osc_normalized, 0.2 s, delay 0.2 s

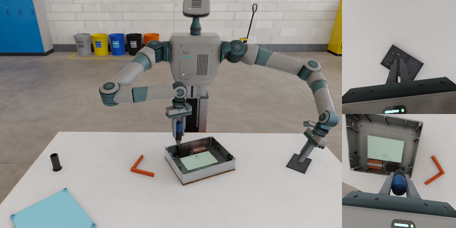R 419 -97 161, 0 -1 -100, 40 -92 1, 37. L 469 566 40, 2 -33 -94, -100 -5 0, 7. Base. Camera 1604 -110 896, -89 -2 -46, -2 100 -1

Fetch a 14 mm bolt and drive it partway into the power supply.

[-0.002, -0.003, -0.002, 0.000, 0.000, 0.000, 1.00, 0.000, 0.000, 0.000, 0.000, 0.000, 0.000, 0.86, 0.000, 0.000, 0.000]
